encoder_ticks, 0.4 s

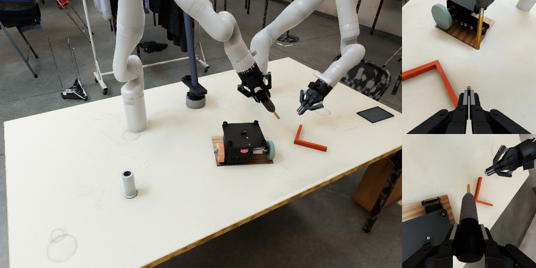R joints 11 23 -39 108 4 24 97, 408 68 232, 19 49 -85, 54 67 51, 33. L joints -39 42 -15 114 -32 53 132, 398 321 92, -6 -66 -75, -98 -9 16, 2. Camera 1190 -627 787, -71 39 -59, 48 88 1
2171,2311,1601,3282,2088,2321,3151,33,1599,2524,1875,3343,1689,2656,3553,2

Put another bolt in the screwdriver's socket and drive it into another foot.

2166,2311,1597,3282,2085,2321,3155,24,1592,2714,1815,3295,1649,2725,3646,0
